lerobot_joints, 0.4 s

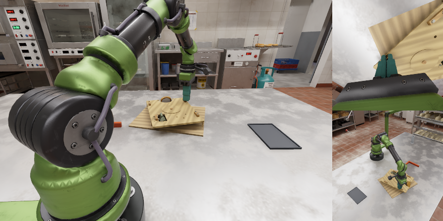R joints 31 54 12 62 -33 77 -106, 507 -238 58, 1 0 -100, -91 42 -1, 6. Camera -174 -122 314, 90 -2 -43, -3 -100 -1
{"j1.pos": 31.4, "j2.pos": 53.6, "j3.pos": 12.3, "j4.pos": 61.5, "j5.pos": -32.7, "j6.pos": 77.3, "j7.pos": -106.4, "grip.pos": 6}

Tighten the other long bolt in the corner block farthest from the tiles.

{"j1.pos": 28.8, "j2.pos": 52.8, "j3.pos": 7.2, "j4.pos": 62.4, "j5.pos": -28.1, "j6.pos": 76.9, "j7.pos": -71.6, "grip.pos": 4}
